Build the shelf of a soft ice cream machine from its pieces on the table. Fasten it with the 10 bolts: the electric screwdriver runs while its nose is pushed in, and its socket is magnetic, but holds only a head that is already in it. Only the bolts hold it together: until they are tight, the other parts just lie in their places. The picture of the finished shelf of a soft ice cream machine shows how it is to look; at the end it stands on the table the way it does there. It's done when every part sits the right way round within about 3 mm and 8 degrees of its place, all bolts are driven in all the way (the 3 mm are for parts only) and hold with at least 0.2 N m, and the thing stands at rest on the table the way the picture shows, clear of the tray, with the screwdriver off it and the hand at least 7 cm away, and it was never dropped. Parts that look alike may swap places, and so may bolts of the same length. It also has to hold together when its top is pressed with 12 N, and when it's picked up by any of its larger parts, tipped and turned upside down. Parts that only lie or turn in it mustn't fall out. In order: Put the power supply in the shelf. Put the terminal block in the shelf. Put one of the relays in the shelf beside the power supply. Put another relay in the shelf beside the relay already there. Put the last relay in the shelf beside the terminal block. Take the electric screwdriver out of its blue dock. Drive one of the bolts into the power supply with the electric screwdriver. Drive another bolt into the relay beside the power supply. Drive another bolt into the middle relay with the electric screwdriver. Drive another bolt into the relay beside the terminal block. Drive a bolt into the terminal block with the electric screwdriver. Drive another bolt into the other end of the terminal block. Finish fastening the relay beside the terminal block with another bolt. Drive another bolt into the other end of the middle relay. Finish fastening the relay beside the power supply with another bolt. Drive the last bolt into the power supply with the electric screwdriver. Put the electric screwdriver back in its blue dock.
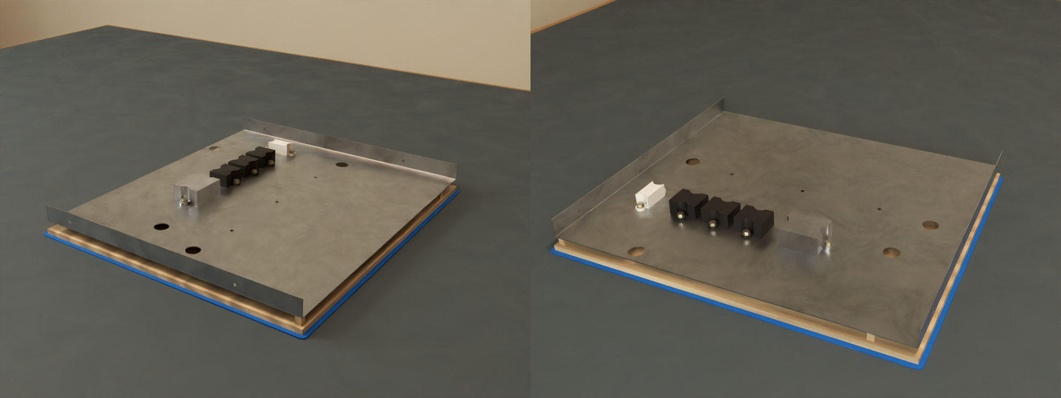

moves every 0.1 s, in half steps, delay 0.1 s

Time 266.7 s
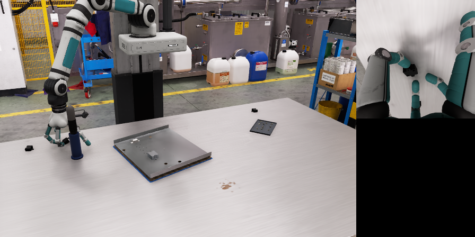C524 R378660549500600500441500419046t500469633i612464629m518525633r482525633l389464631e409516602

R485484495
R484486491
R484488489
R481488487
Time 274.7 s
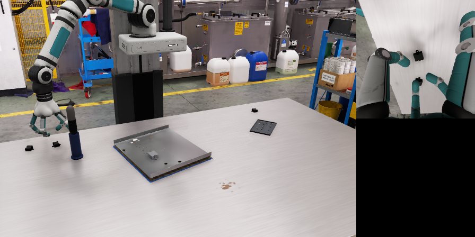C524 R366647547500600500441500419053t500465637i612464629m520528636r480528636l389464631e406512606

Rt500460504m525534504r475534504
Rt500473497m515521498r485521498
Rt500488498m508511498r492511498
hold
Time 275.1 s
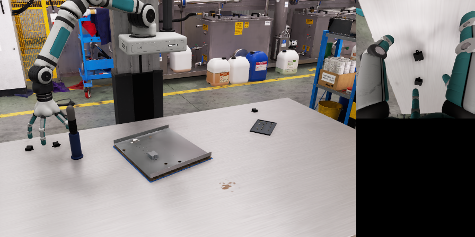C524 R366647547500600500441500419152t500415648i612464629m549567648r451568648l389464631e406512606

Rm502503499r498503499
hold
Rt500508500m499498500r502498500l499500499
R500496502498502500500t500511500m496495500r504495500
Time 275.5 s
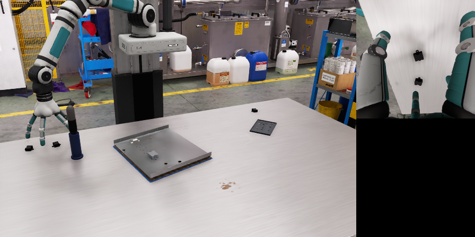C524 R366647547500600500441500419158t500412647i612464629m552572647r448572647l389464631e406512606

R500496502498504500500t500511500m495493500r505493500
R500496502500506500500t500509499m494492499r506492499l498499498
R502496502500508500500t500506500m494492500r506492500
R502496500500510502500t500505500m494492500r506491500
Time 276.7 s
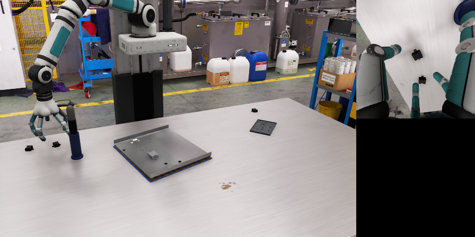C524 R366646547500600500428500431093t500440647i612464629m530542647r469542647l388464630e406511606

R500496502500508500500t500508500m493490500r507490500
R500494500500508500500t500509500m494491500r507491500
R500496500500510500500t500510500m497496500r503496500
R502496502498510500500t500511500m498497500r503496500
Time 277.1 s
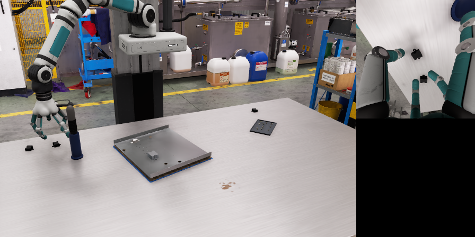C524 R365646547500600500423500437066t500452647i612464629m522531647r478531647l388464630e406511606

R502498502500510500500t500511500
R500496502500510500500t500503499m498496499r503496499
R500498502500508500500t500512496i499500502m492489496r507490496l501500501
Rt500521491i497501503m488483492r512484492l504501504
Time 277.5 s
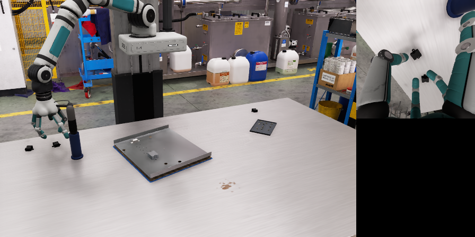C524 R365646546500600500419500442056t500461646i612464629m521528646r480528646l388464630e406511606

R502498502500502500500i494502505m489486493l507502506
Rt500493504i501500499m506508503r494508503l498500498
Ri503499497
hold
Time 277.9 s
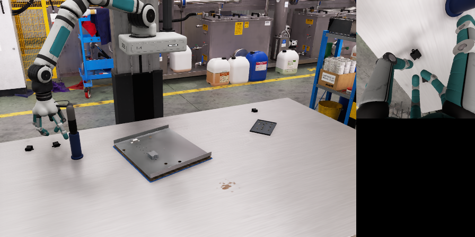C524 R366646546500600500418500443043t500469645i611464631m517523645r483523645l390464632e406511606

Rm504506502l497499497
hold
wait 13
R502500502
R508508501
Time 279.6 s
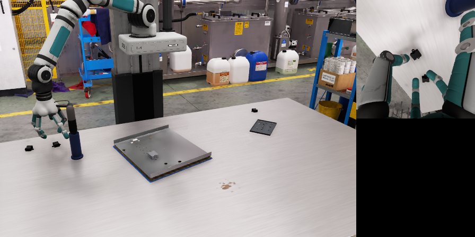C524 R366646546500600500418500443055t500464647i613464629m521529647r480528646l387464629e406511606

R512520500
R516530497
R513534496498502500500
R508534499
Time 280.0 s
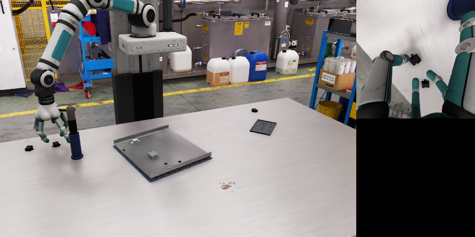C524 R369652545500600500418500443055t500464647i613464629m521529647r480528646l387464629e407515604

R500526502
R501518506
R501512504
R503508504
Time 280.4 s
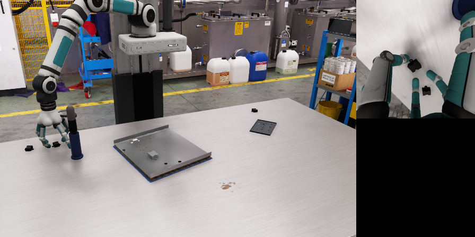C524 R369657546500600499417499444055t500464647i613464629m521529647r480528646l387464629e406519603

hold
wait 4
Rt500502500m499499500r500499500
Rt500506500m497496500r502497500
Rt500509500m495493500r504494500
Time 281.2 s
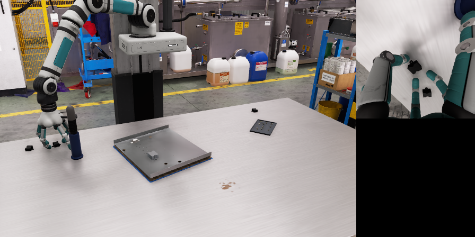C524 R369658546500600499417499444053t500465647i613464629m520528647r480528646l387464629e406519603

Rt500510500m494492500r506492500
Rt500511500m493491500r507491500
Rt500511500m493491500r507491500
Rt500506500m493490500r507490500
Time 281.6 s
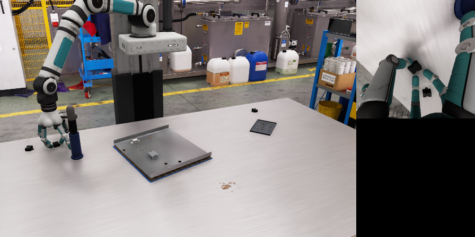C524 R369658546500600499417499444034t500476647i613464629m515521647r485521647l387464629e406519603

Rt500506500m497495500r503496500
Rt500502499m499498499r501499499
Rt500508496i499500501m497496497r503496497l502500502
Rt500513493i497501503m494491494r506491495l505502505
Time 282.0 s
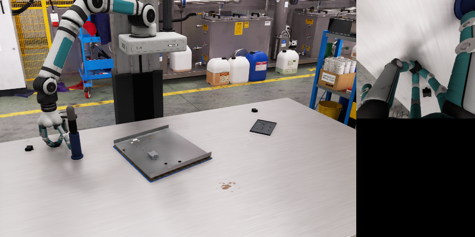C524 R369658546500600499417499444017t500484647i613464629m510514647r490514647l387463629e406519603

Rt500515492i494502505m492488493r508489493l506502505
Ri494502505l506502505
Ri494502505r506490494l506502505
Ri494502505l506502505
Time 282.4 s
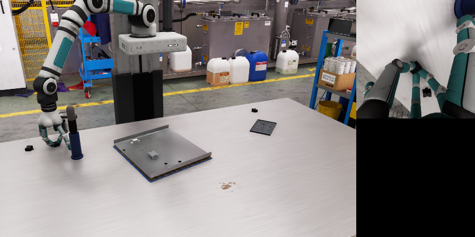C524 R369658546500600499417499444013t500486646i608465633m508512646r492513646l393465634e406519603

Ri494502504m494489493l506502505
Ri494502504r505490494l506502504
Ri493502504
Ri493502504
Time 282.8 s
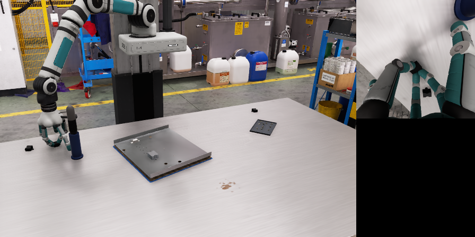C524 R369658546500600499417499444013t500486646i601467638m508512646r492513646l399468640e406519603

Ri494502504m495489493l503501502
Ri495502503r505489494l504501502
Ri495502503
R503496504i495501502m495489494
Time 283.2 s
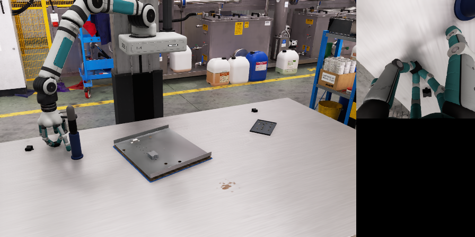C524 R369658546500600499417499444013t500486646i594470643m508512646r492513646l404469642e406519603

R503490506l503501501
R513482516m496489494l504501502
R530470529
R553466537l503501501
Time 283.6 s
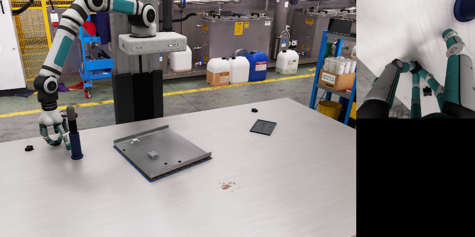C524 R371655548500600499417499444013t500486646i589471645m508512646r492513646l409470644e408514604

R578468539r504489494
R595474532
R601480519
R603484508500500498500
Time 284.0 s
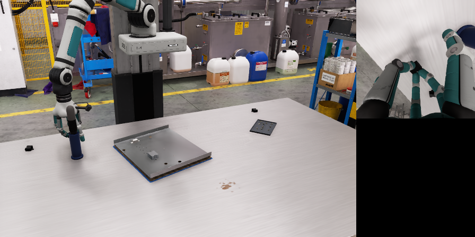C524 R385650554499600499417499444013t500486646i589471645m508512646r492513646l411471645e414503605

R604484502
R605484498
R606484493
R606486489
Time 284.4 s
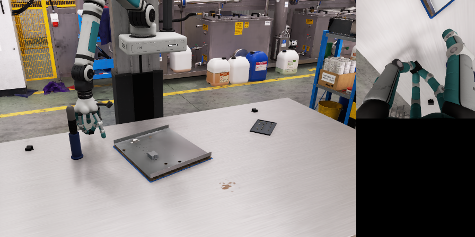C524 R410647554500600499417499444013t500486646i589471645m508512646r492513646l411471645e429495603

R605490487
R605494484m496489494
R604492478498500498500
R603490472m497488494
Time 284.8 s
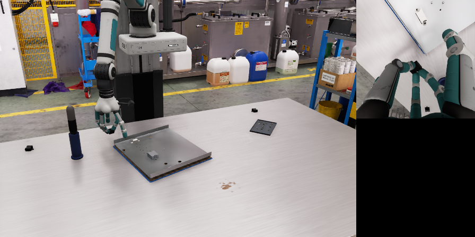C524 R433645550500600499417499444013t500486646i589471645m508512646r492513646l411471645e443494601

R604492465
R601500460r504488494
R596506455
R586510444500502498500r503488494
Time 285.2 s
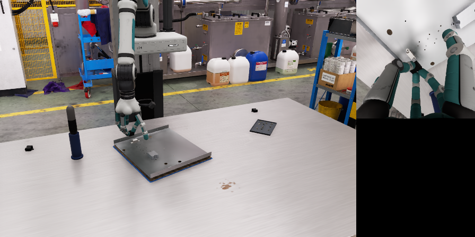C524 R452644543500600498417499444013t500485646i589471645m508512646r492512646l411471645e453496599

R574514434
R552518436
R527524448
R509522468
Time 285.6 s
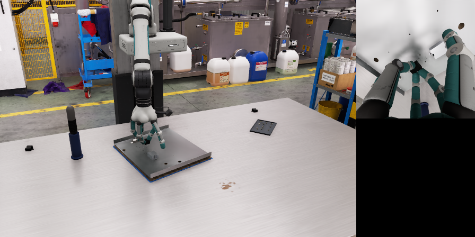C524 R468648529500600499417499445013t500485647i589471645m508512646r492512646l411471645e462508593

R500516488
R498508498m497489494
R496502503498500500500
hold
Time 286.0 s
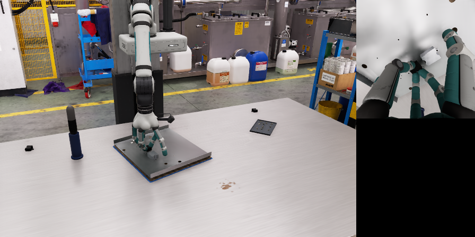C524 R469652526501600498417499445013t500485647i589471645m508512646r492512646l411471645e462511592

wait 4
Rr503488493
hold
hold
hold
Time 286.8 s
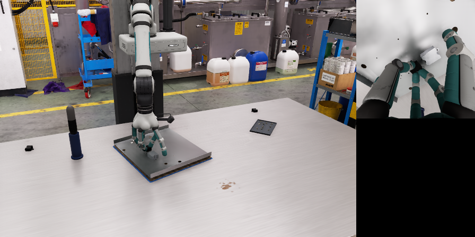C524 R469652526500600498417499445013t500485647i589471645m508512646r492512646l411471645e462511592

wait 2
R498500502m498489494
R498502502
R496506503502500500500
R496510501
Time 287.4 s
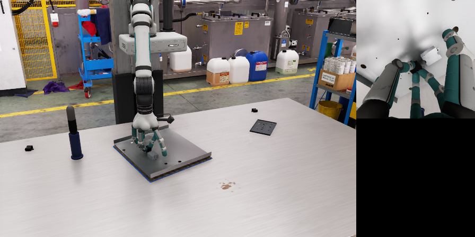C524 R469652526500600498417499445013t500485647i589471645m508511646r492512646l411471645e462511592

R498508500
R498504500m498489495
R498502502
R498502502
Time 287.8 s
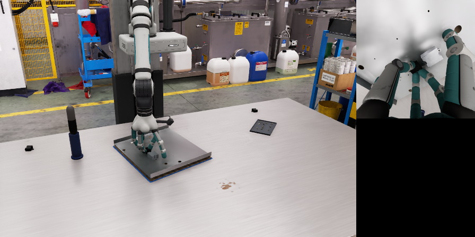C524 R468654526500600499417500445013t500485647i589471645m509511646r492512646l411471645e461513592

R500500502r502487494
R500500502
hold
Rr503487493
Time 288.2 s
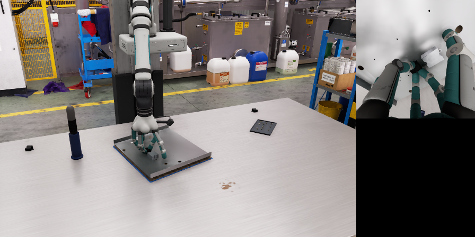C524 R468654526500600498417499445011t500486646i589471645m509510646r492510645l411471645e461513592

Rm493492494r506493495
hold
R499500504m493491494
Rm495490494r504491495
R497498505r504491494
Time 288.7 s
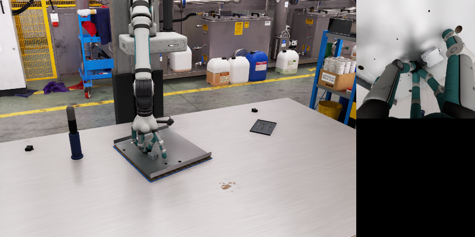C524 R468654526500600498417499445010t500488646i589471645m507511646r493511645l411471645e461513592

Rr504490494
R499500504m495489493
Rr503490494
hold
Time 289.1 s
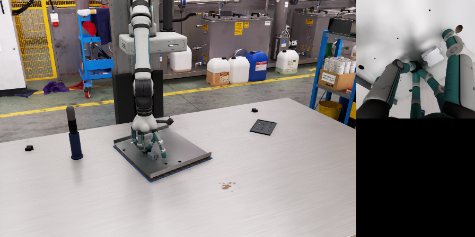C524 R468654526500600498417499445010t500487646i589471645m507511646r494511645l411471645e461513592

Rm496489493
Rr503489494
Rt500506497m498494497r501495497
R501500504t500501500m499500500r499500500
Rt500499500m500501500
Rm501501500r499501500
Rt500499500
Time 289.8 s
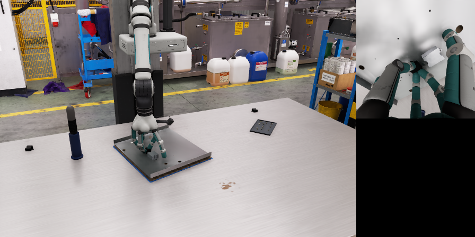C524 R468654526500600498417499445012t500487646i589471645m508512646r493512645l411471645e461513592

Rt500498500i502500499m501501500r499501500l498499499
Rt500494500i503499499m503504500r496504500l497499499
Rt500488500i511497494m507508500r492508501l487496493
Rt500488500i513496492m507508500r491509501l484495490
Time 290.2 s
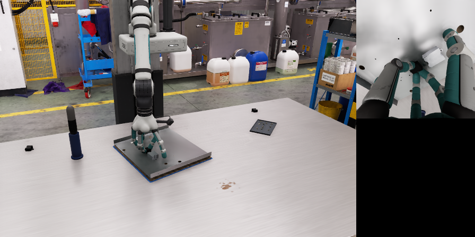C524 R468654527500600499417500445017t500484646i590471644m509514646r492514645l410471644e461513592

Rt500493500i513496492r494506501l485495490
Rt500497501i510497493l489496492
Ri508497494l492497494
Ri507498495
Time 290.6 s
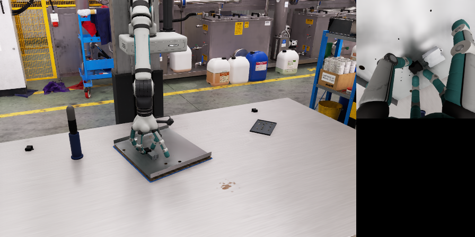C524 R468654527500600499417500445038t500472646i605466635m516522646r484522646l391464632e462513592

R498496502i505498496l498500498
R498494502i503499497m500500501l498500498
hold
R500496500l496499496
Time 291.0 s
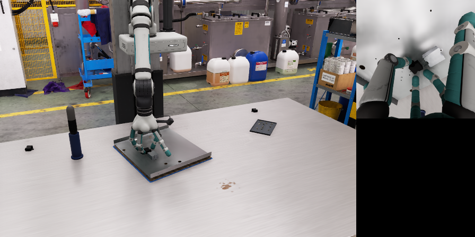C524 R468654527500600499417500445039t500472647i611464631m516522646r484522646l390464632e461512592

R500494500i502499498
R500488502i502499498
R498478502l497499497
R495468505t500497500i504499496m502503500r498503501
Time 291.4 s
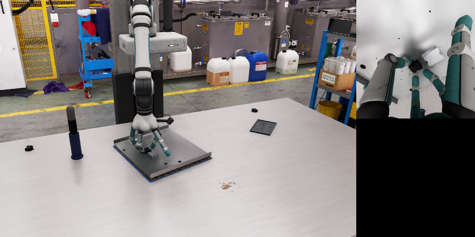C524 R468652527500600499417500445039t500472647i608465633m516522647r484522646l389464631e461510593

R491460506t500494500m504506500r496505501
R489460506t500493500m505506500r496506501
R489466504r497504500
R491478504
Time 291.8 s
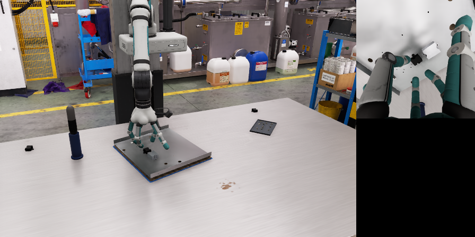C524 R467645527500600498417499445049t500467647i608465633m519526647r481526647l388464630e460505594

R494488503
R498496500
hold
hold
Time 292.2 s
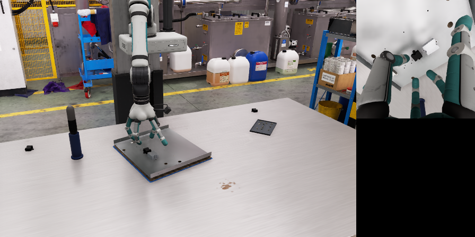C524 R466643527500600498417500445054t500465647i608465633m521528647r479528647l388464630e460503595

hold
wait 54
R498490502
R498476500
R494452501
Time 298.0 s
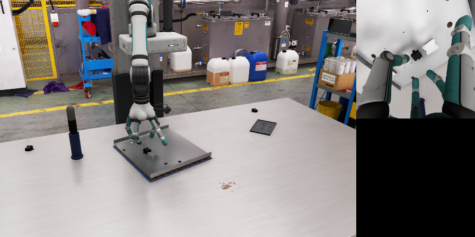C524 R466641527500600498417499445054t500465647i608465633m521528647r479528647l388464630e460502596

R486424502
R478406504500502500500
R472404505500504500500
R462410505502504500500
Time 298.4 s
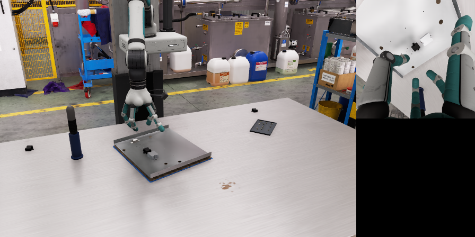C524 R462623528500600498416499446054t500465647i608465633m521528647r479528647l388464630e457490603

R450412503502506500500
R438416503502508500500
R428422507500508500500
R419432510500508502500
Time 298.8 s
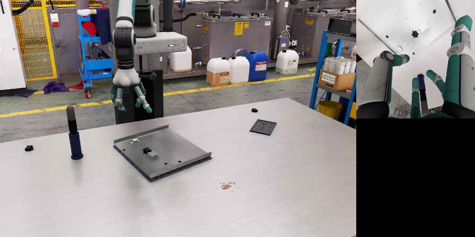C524 R451607528501600499414500449054t500465647i608465633m521528647r479528647l388464630e453483608

R411442514500510502500
R407454512502512500500
R404464511502510500500
R402470507500510500500
